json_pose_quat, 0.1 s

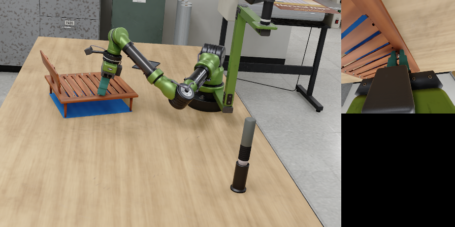R 437 138 92, 23 0 -97, 0 100 -1, 11. Camera 432 1802 748, -14 -90 -40, -99 11 10
{"arm": {"position": [0.437, 0.138, 0.092], "rotation": [0.118, -0.003, 0.993, -0.002], "gripper": 0.011}}

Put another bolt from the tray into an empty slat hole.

{"arm": {"position": [0.437, 0.138, 0.098]}}
